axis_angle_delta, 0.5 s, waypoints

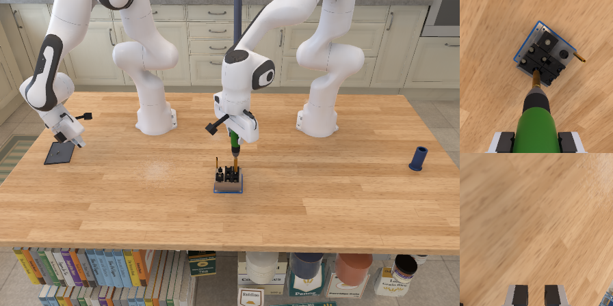R 319 -590 88, 20 55 -81, 53 64 56, 13. L 436 0 212, 0 0 -100, -81 -58 0, 35. Camera 1416 6 894, -79 -2 -61, -2 100 0

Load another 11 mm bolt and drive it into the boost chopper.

right position: -4.9 -12.8 -3.9; rotation: -0.93 0.25 0.26 36.5
left position: 0.0 0.0 0.1; gripper: 0.0
